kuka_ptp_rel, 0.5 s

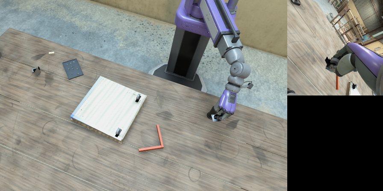R joints -29 86 53 -29 -49 25, 651 262 210, 15 -19 -97, 97 22 11, 10, tips 16 34 122, 24 59 122, 6 60 122, -8 29 64, -17 31 57. Torso joints 690. Base. Camera 1231 35 1107, -51 -14 -85, -35 94 5

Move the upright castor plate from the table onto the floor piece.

PTP_REL {A1 8.55, A2 3.58, A3 -3.8, A4 -1.59, A5 -6.50, A6 8.16}
GRIP(0.0)
